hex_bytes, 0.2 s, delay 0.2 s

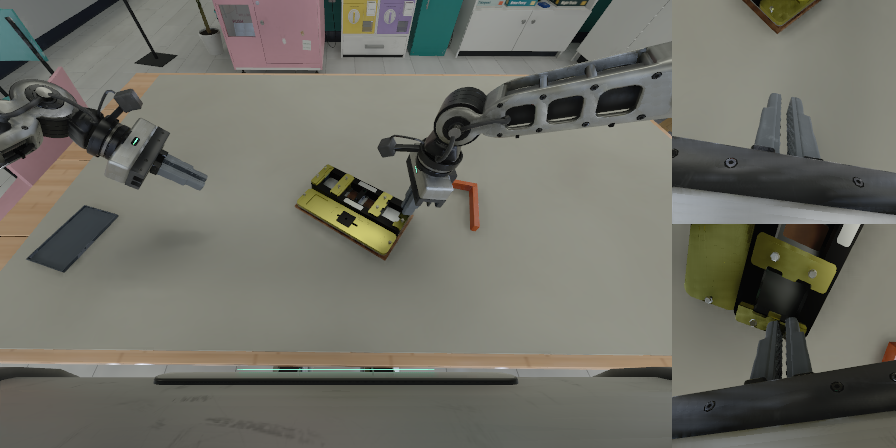R 153 410 310, -10 99 0, 1 0 100, 6. L -269 351 330, 71 70 0, 0 0 -100, 8. Base. Head 0 57. Camera 467, 0 84 55, 100 0 0

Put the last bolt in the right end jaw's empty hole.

7FF7FF7FB800800800CED800800800800800800EAF800800800800800
